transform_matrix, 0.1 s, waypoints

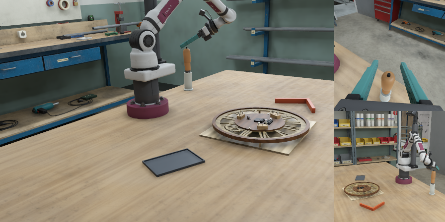R -89 355 224, -75 -43 -50, -50 87 0, 52. Camera 939 -892 428, -65 69 -31, 74 67 -6
matrix: -0.428 -0.500 -0.753 -0.089 -0.250 0.866 -0.433 0.355 0.869 0.003 -0.495 0.224; gripper: 0.052

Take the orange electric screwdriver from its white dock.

matrix: -0.430 -0.499 -0.753 -0.090 -0.259 0.867 -0.427 0.354 0.865 0.011 -0.501 0.184
